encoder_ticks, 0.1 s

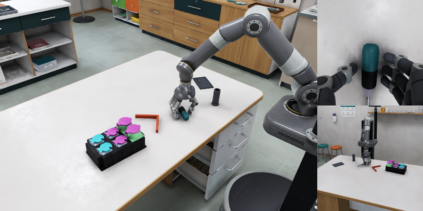R joints -30 40 -12 101 0 47 -58, 580 196 27, 0 0 -100, 55 84 0, 54, tips 0 -40 176, 30 38 178, 0 37 178, -30 37 178. Torso joints 680. Base. Camera -129 1197 915, 55 -61 -57, -74 -67 1
1707,2499,1911,3200,2043,2583,1392,54,0,-40,176,30,38,178,0,37,178,-30,37,178,680,0,0,2048

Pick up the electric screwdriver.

1707,2498,1911,3201,2043,2583,1391,48,0,-36,176,30,33,178,0,32,178,-30,32,178,680,0,0,2048
